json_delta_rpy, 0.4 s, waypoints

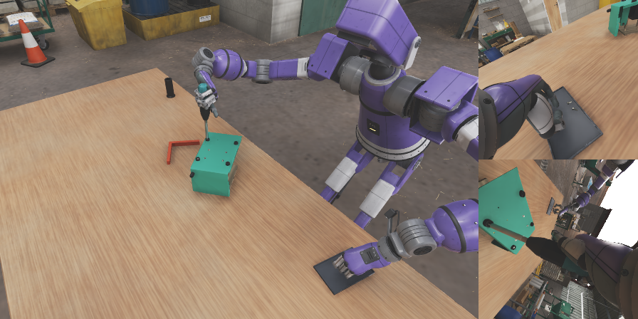R 570 -364 285, 90 28 -34, -32 94 -7, 0, tips 65 96 79, 21 32 79, 5 30 72, -11 24 54. L 468 257 28, -11 -25 -96, -93 36 1, 2, tips 18 -35 106, 18 -59 108, 6 -44 74, -10 -40 66. Base. Camera 1009 461 845, -46 -61 -65, -79 61 0

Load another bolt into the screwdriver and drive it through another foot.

{"right": {"position": {"x": -3.3, "y": -0.5, "z": -0.4}, "rotation": {"roll": -0.1, "pitch": 0.3, "yaw": 0.0}, "thumb": {"thumb_x": -0.5, "thumb_y": -0.5, "thumb_z": 1.1}, "index": {"index_x": 1.1, "index_y": -0.1, "index_z": -6.3}, "middle": {"middle_x": 0.2, "middle_y": 1.0, "middle_z": -6.5}, "ring": {"ring_x": -0.1, "ring_y": 3.2, "ring_z": -2.8}}, "left": {"position": {"x": 0.0, "y": 0.0, "z": 0.1}, "grip": 0.01, "thumb": {"thumb_x": -0.1, "thumb_y": 0.6, "thumb_z": 0.0}, "index": {"index_x": 0.0, "index_y": 0.2, "index_z": -0.1}, "middle": {"middle_x": -0.1, "middle_y": -0.1, "middle_z": 0.2}, "ring": {"ring_x": -0.1, "ring_y": -0.7, "ring_z": -0.7}}}
